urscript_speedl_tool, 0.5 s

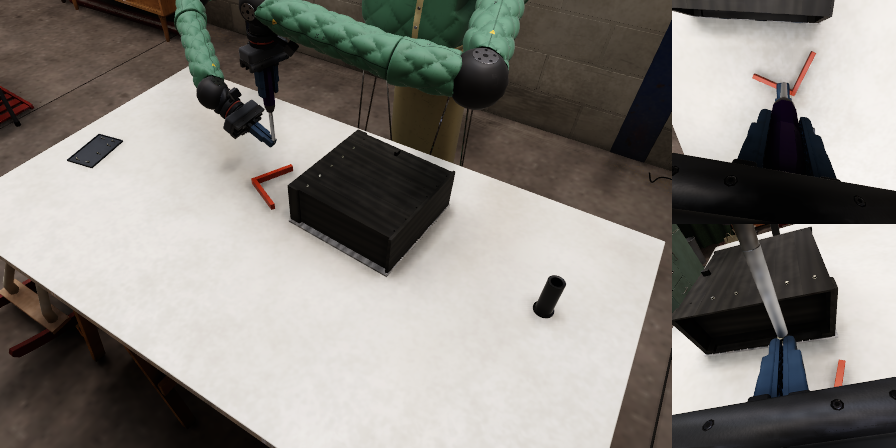R -180 837 1137, 77 41 -49, -54 1 -84, 2. L -170 675 1129, 0 100 -1, -74 0 -67, 27. Base. Camera 1758, 0 71 70, 100 0 0

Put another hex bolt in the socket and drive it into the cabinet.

speedl(in_tool([0.000, 0.000, 0.000, 0.00, 0.00, 0.00]), a=5) # right
rq_move(254) # right
speedl(in_tool([0.001, -0.001, -0.002, 0.00, -0.01, -0.57]), a=5) # left
rq_move(214) # left
set_base([0.000, 0.000, 0.000])
